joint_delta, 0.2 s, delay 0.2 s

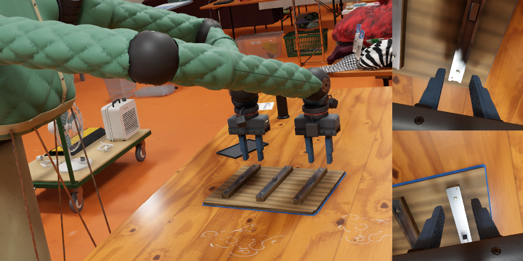R joints 80 0 -107 62 -91 70 -19, 850 203 59, 0 0 -100, 99 -12 0, 40. L joints 57 52 -82 113 64 -81 -35, 649 234 56, 0 1 -100, -99 11 0, 36. Torso joints 765. Camera 1191 -1274 635, -41 87 -29, 91 38 -15

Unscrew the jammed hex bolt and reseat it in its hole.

R496500498499498497500496 L495499498495496506493500
